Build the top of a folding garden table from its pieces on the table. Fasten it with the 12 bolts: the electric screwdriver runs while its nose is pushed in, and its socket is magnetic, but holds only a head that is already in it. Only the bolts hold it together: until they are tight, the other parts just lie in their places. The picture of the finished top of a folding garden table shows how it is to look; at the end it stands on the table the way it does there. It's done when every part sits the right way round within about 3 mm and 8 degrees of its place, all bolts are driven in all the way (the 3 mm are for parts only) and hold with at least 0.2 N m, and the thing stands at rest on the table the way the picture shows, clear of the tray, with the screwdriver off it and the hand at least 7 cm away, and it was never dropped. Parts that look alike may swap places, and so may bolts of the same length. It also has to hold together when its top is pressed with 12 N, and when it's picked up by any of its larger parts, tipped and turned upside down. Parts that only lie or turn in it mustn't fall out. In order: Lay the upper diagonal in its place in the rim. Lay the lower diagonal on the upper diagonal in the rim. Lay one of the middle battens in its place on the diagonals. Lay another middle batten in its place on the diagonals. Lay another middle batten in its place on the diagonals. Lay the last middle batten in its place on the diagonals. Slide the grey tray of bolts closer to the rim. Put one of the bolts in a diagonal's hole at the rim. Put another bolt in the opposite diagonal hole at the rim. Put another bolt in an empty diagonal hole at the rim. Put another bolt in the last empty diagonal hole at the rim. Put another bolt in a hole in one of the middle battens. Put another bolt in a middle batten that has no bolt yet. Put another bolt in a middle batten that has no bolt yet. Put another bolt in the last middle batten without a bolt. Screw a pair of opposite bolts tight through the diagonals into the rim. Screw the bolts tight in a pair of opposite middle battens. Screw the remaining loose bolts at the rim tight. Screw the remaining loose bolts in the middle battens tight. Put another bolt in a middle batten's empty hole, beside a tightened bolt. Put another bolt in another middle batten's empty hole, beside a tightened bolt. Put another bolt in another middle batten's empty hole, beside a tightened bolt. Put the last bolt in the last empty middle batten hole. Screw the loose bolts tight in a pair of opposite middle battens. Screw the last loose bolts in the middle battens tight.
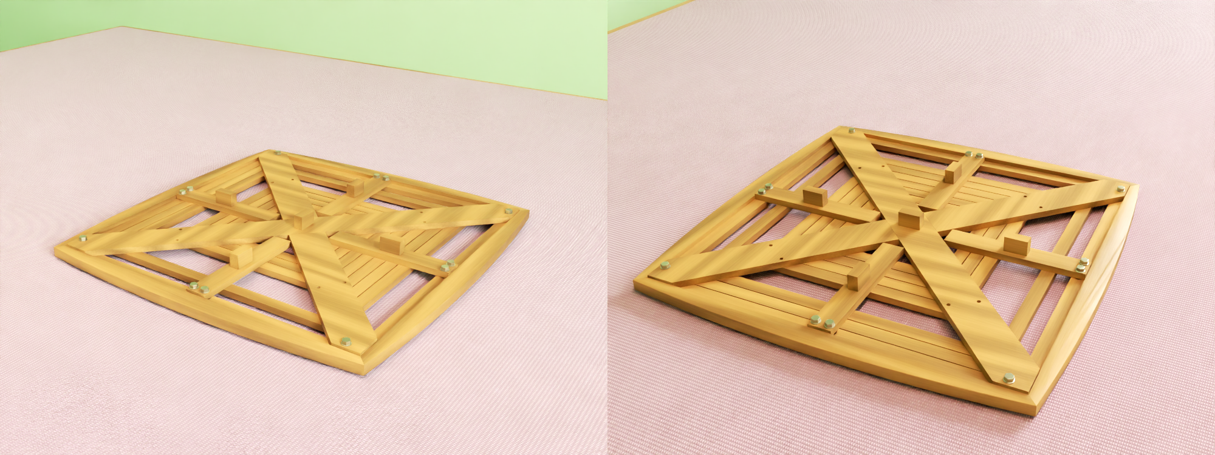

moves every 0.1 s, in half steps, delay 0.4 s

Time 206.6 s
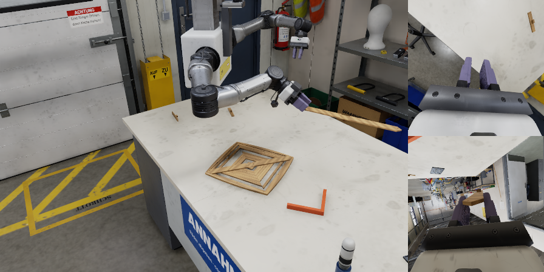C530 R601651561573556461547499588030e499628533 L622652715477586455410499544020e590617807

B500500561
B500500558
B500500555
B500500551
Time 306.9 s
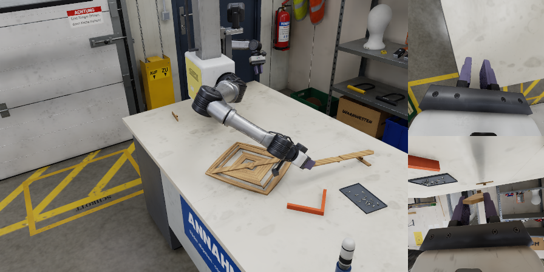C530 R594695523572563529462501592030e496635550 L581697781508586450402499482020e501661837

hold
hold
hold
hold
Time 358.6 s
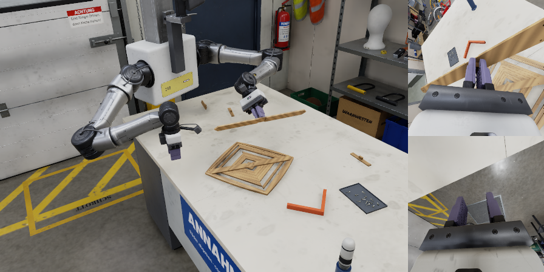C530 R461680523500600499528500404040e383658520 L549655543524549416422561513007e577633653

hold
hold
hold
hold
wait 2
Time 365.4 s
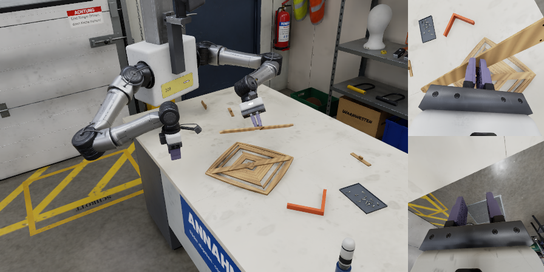C530 R461680524500600500528500404040e384659520 L547668546520571433403526499007e576637650

L488554516530450532500
L488556518530450530500
L488556518532448526500
L488554516532450520500
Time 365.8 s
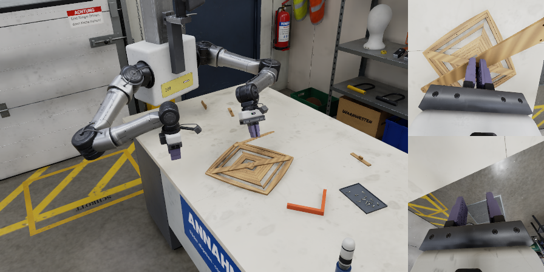C530 R461680524500600500528500404040e383658520 L545683551512591460407496463007e571644644

L488552514528456516500
L492552512522466512500
L496552508514478506500
L498548504508488502500e488516494
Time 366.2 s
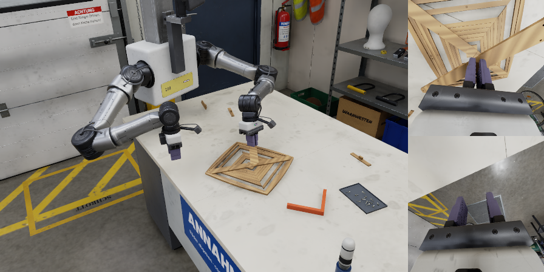C530 R461680524500600500528500404040e383658520 L542695555504599487431493428007e566651638

L500540500
L502528498
L500518500
L500508500
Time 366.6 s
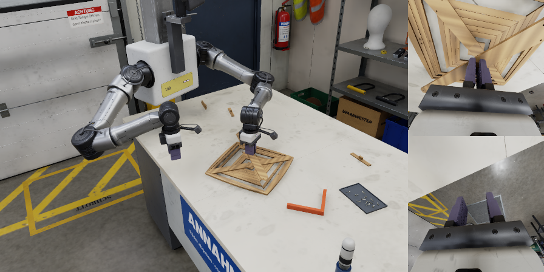C530 R461680524500600500528500404040e383658520 L541706557500600499445499416007e563656636

hold
hold
hold
hold
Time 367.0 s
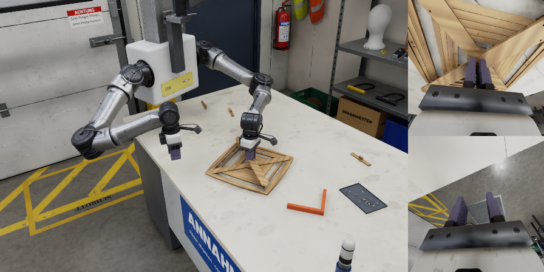C530 R461680524500600500528500404040e383658520 L541711557500600500446500416007e561658635

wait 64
L500510498498500502500
L498522494494500504500
L498526494
L500522498496500502500
L500516498
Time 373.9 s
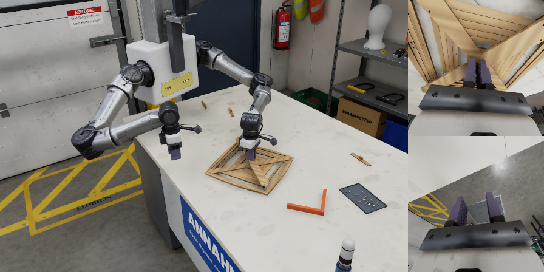C530 R461680524500600500528500404040e383658520 L541711557500600500446500416007e561659635

L500514500
L498508504
L498504506
L498502508
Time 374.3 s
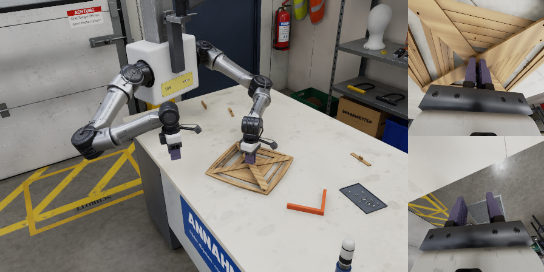C530 R461680524500600500528500404040e383658520 L541716556498600496446496416007e561662636

hold
L500504504502500500500
L500506502
L502506502502500500500
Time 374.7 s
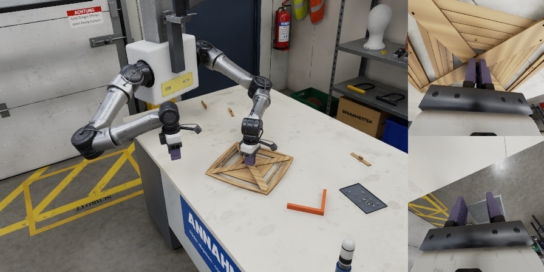C530 R461680524500600500528500404040e383658520 L540718557498600496446495416007e560663637

L504506504
L506506504
L508506504
hold
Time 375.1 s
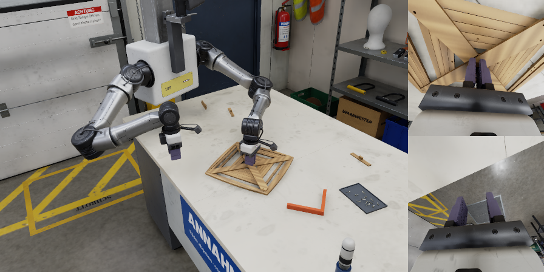C530 R461680524500600500528500404040e383658520 L541718557498600496446496416007e561663637

hold
L504504498
L504504496502500498500
L504504494
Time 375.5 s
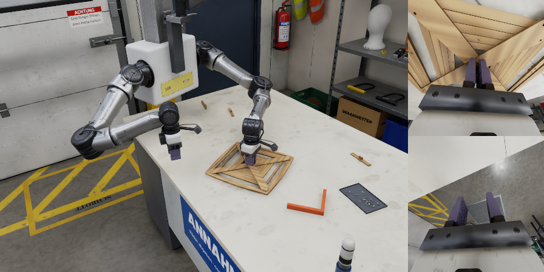C530 R461680523500600500528500404040e383658520 L541719557497600497446496416007e561663637

L502502494
L500502494
L500502494
hold
L500502496500500498500
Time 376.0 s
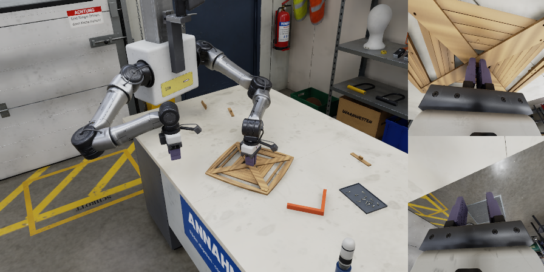C530 R461680524500600500528500404040e383658520 L541719557498600498446497416007e560663636

L498502500
L496504502
L496504504
L494504506
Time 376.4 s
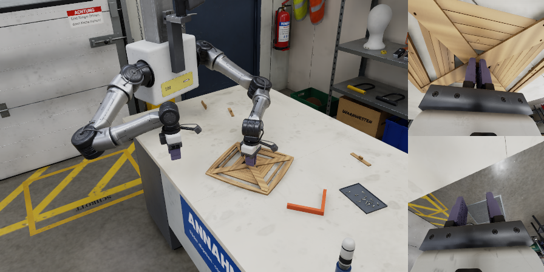C530 R461680524500600500528500404040e383658520 L541719557499600498446498416007e560663636

L496504506502500500500
L498502504
L498502502
L498502498
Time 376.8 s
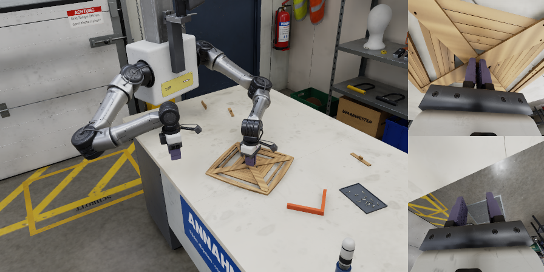C530 R461680523500600500528500404040e383658520 L541719557500600498446498416007e560663636

L500502498
L500502496
hold
hold
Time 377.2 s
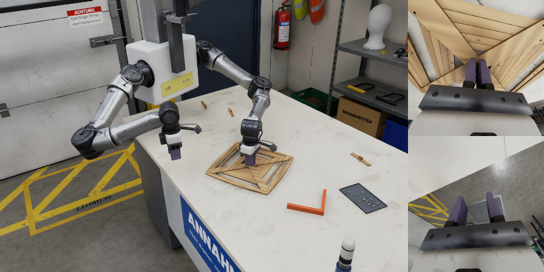C530 R461680523500600500528500404040e383658520 L541719558500600499446499416007e560663636

hold
hold
hold
hold
hold
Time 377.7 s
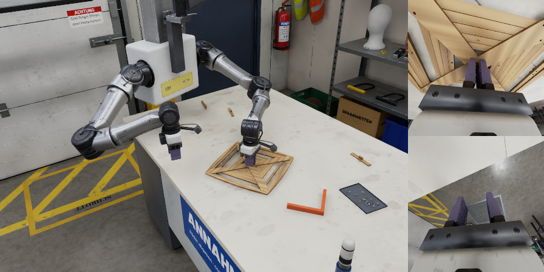C530 R461680524500600500528500404040e383658520 L541719557500600499446499416007e560663636

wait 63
L500500498
L500500498500500500514
L500500498500500500509
hold
hold
hold
hold
hold
hold
hold
hold
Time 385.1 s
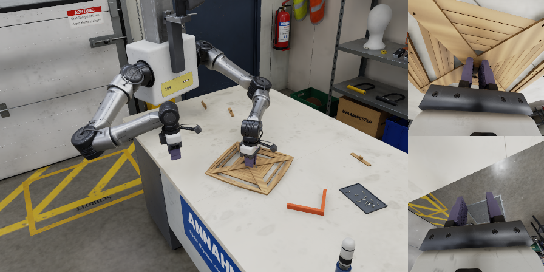C530 R461680524500600500528500404040e383658520 L541719557500600499446499416016e559663635

hold
L500498500
L500494500
L500484500
L500474500
L502462506
L504452516500502500500e524472514
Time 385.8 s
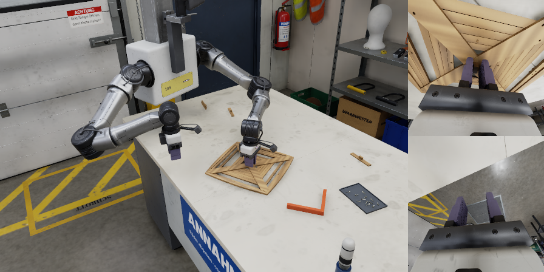C530 R461680524500600500528500404040e383658520 L541719557500600499446499416016e559663635

L510448534500506500500
L519452554500508500500
L523458570500510502500
L525468580502512502500
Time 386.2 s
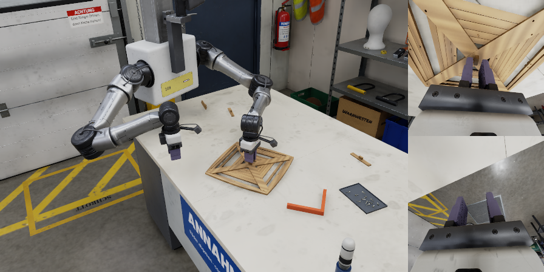C530 R461680523500600500528500404040e383658520 L541712558500600499446499416016e561661636

L527470586500514500500
L527470588500514500500
L527470590502514500500e533476584
L529470588502514500500
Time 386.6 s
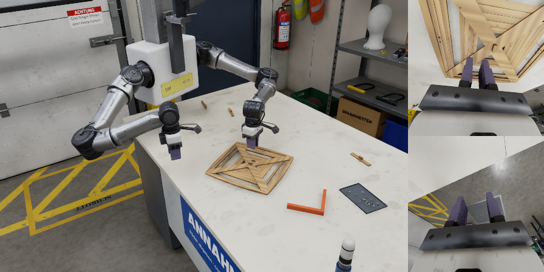C530 R461680524500600500528500404040e383658520 L545702570499600499440498420016e570655646

L529472586500514500500
L527472586500514502500
L527470586502514502500
L527470586502514500500
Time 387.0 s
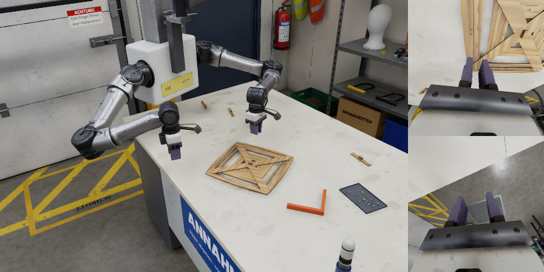C530 R461680524500600500528500404040e383658520 L551695589500600499432499427016e578652664

L527470584500514500500
L527470584500514500500
L527470586502514500500
L527470586502514500500
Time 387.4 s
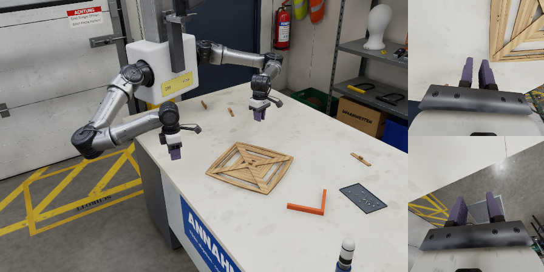C530 R461680524500600500528500404040e383658520 L558689608499600499424499435016e583647683

L527470586500514500500
L529470586500514500500
L527472582502512500500
L523476570502510500500
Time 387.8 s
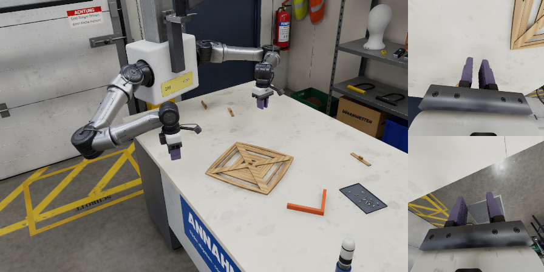C530 R461680524500600500528500404040e383658520 L564682627499600499418499443016e583642703

L517482550500508500500
L510488530500506500500
L504494516
hold
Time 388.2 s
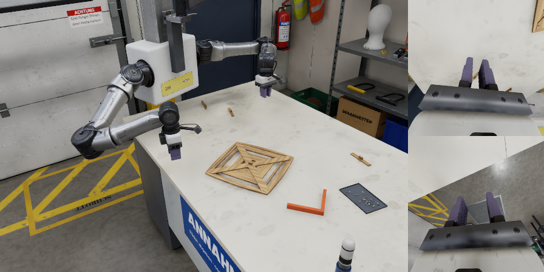C530 R461680524500600500528500404040e383658520 L570675645499600499412499452016e579637724

L500500500
hold
hold
hold
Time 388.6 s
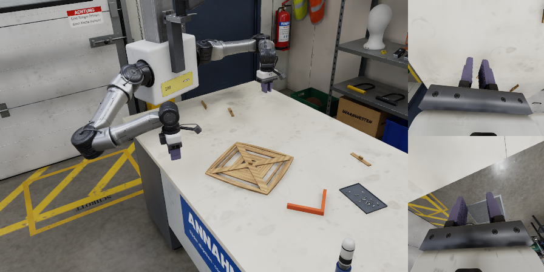C530 R461680524500600500528500404040e383658520 L572673651499600499411499455016e575634732

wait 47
B499499504
B499497510
B499495517
B498494524
B497492531
L500500502 B496489537
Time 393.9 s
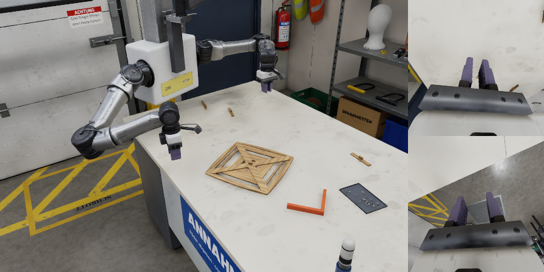C530 R462680524500600500528500404040e384658520 L572673651499600499411499454016e574634733

B495487543
B493485549
B492484555
B491482560
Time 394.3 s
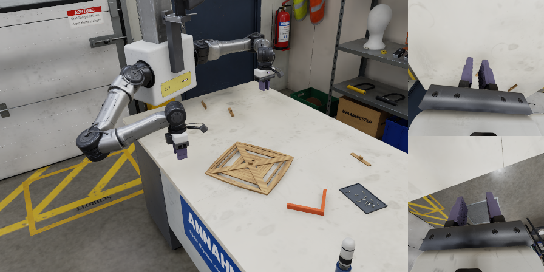C530 R468680524500600500535500406040e391658514 L570673659500600499414499448016e566634740

B489481565
B487479569
B485478573
B482478576
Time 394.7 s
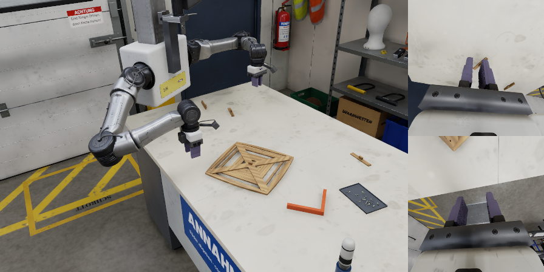C530 R481680526500600500549500413040e406658505 L561673675500600499423499436016e546634755

B480479578
B478479580
B477479581
B475480583
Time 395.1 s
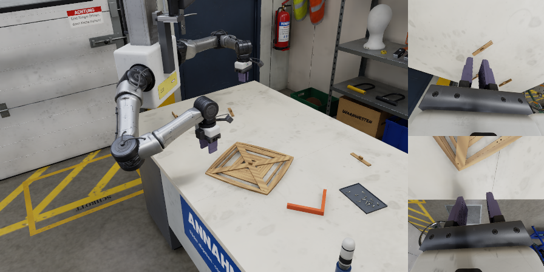C530 R497680533500600500566500425040e428658497 L544673695500600499438499421016e512634770

B473483583
B472484582
B472485582
B472488580
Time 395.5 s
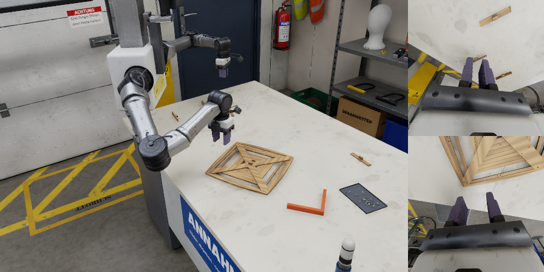C530 R510680547500600500582500443040e452658495 L516673716500600499459499409016e467634781

B472491578
B473493575
B475494571
B477496567
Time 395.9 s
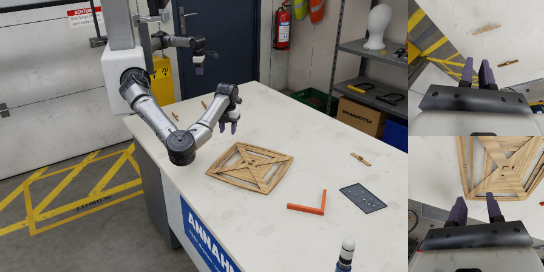C530 R517680568500600500594500466040e474658502 L481673732501600499483499401016e417634783

B479498563
B480499559
B482500553
B485501547
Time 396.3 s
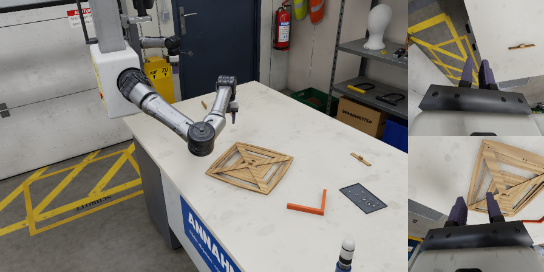C530 R518680590500600500599500488040e491658517 L444673742501600499507499400016e371634776

B488501541
B490501535
B491501529
B493501522
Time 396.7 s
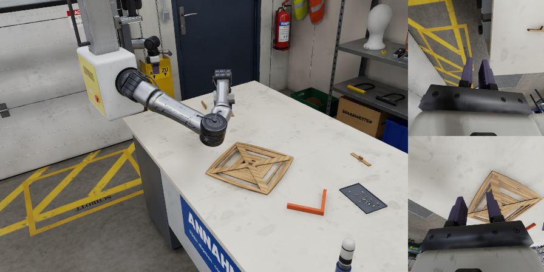C530 R515680609500600500600500507040e501658532 L414673745501600499525499403016e336634765

B496501515
B498501508
hold
hold
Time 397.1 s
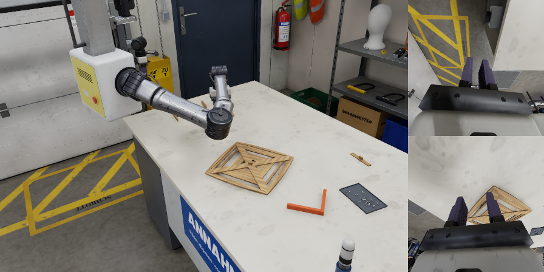C530 R511680622500600500598500518040e507658545 L395673745501600499536499407016e313634756

hold
hold
hold
hold
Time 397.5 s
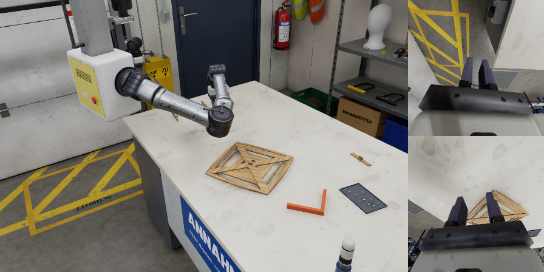C530 R510680625500600500598500520040e507658547 L392673746501600499538499408016e310634755

hold
hold
hold
hold
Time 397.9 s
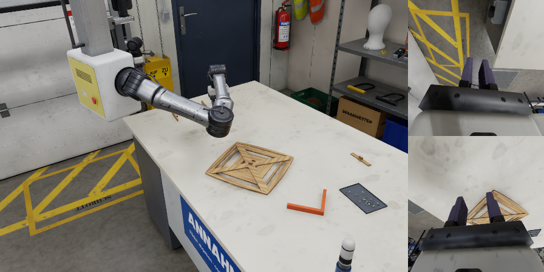C530 R510680625500600500598500520040e507658547 L392673745501600499538499408016e311634755

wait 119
R502502506
R504506514500500500484
R508514530e508506528
R515522548500502500500
R519528564e511518560
R521532576500502500500
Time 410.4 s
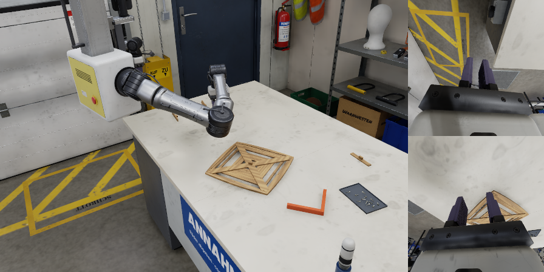C530 R510681626500600500598500520040e507658547 L392673745501600499538499408016e311634755

R523534582
R523538584500502500500
R523536582
R523534582502502498500
